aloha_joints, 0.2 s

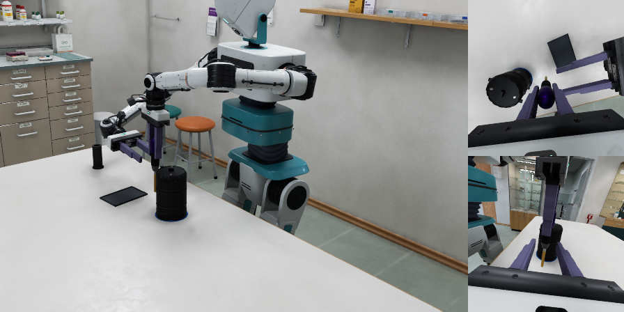R joints 46 45 -65 68 -32 77 -107, 448 -118 160, -17 97 -18, 98 17 0, 54. L joints 99 0 -105 81 -79 77 -101, 439 -66 188, 2 -1 -100, 0 -100 1, 35. Torso joints 400. Base. Camera 1179 1447 805, -55 -76 -35, -82 57 4
[1.731, -0.006, -1.829, 1.407, -1.381, 1.340, -1.769, 0.27, 0.795, 0.791, -1.130, 1.192, -0.553, 1.344, -1.863, 0.42, 0.400, 0.000, 0.000, 0.000]

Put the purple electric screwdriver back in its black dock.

[1.733, -0.006, -1.828, 1.408, -1.381, 1.341, -1.767, 0.00, 0.790, 0.781, -1.132, 1.206, -0.559, 1.322, -1.858, 0.42, 0.400, 0.000, 0.000, 0.000]
